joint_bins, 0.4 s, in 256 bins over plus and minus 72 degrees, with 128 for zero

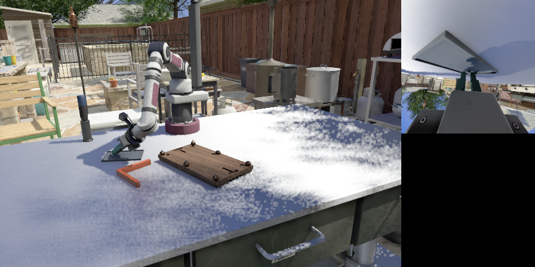R joints 34 65 84 -75 86 -53, 199 -348 21, -72 -39 -57, 47 -88 0, 10. Camera 1343 -471 444, -88 37 -31, 40 92 -3

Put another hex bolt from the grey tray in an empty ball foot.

128 129 127 128 128 128 32
